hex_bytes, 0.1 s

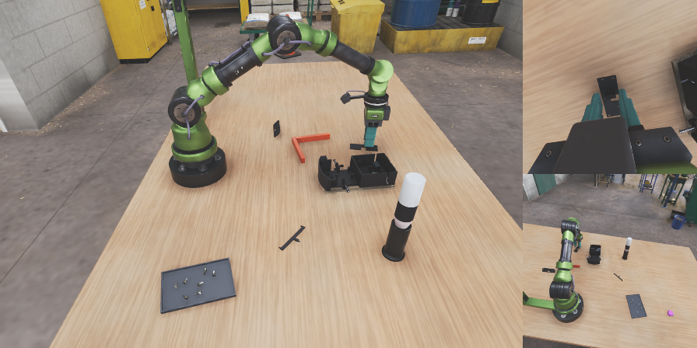R 317 548 892, 0 100 -1, -23 -1 -97, 30. Camera 579, -3 60 80, 100 5 0

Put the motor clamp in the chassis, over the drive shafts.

7F6808828800800800AF6
